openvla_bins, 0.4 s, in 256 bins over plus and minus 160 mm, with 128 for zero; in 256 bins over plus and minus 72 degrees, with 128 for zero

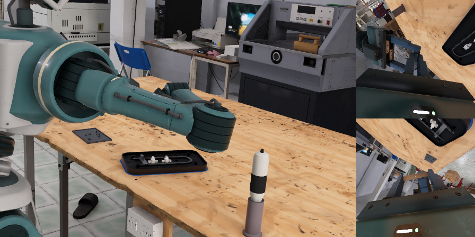R -62 -27 1430, -28 17 95, -62 72 -31, 62. L -82 -23 1433, 79 57 -22, -3 39 92, 10. Base. Camera 592, 6 -96 -28

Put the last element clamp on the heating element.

128 128 128 128 128 128 177 128 128 128 128 128 128 0 128 128 128
